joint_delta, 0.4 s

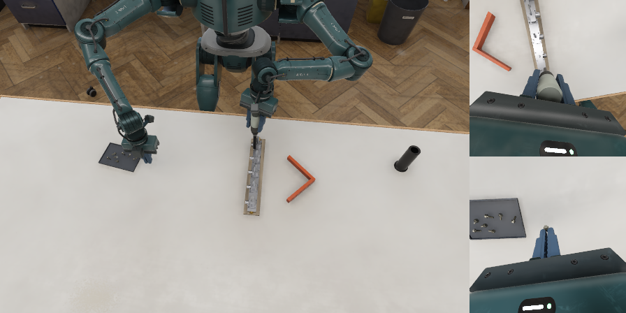R joints 90 37 -116 78 94 -62 38, 543 -246 58, 5 0 -100, -3 100 0, 3. L joints 70 43 -72 118 67 -90 49, 437 130 172, 24 -9 -97, -37 -93 0, 32. Torso joints 387. Base. Camera 1078 169 1035, -51 -9 -86, -12 99 -3

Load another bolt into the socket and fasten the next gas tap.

R475396543392595393608498 L494501497498494507498468 T499 B500500500
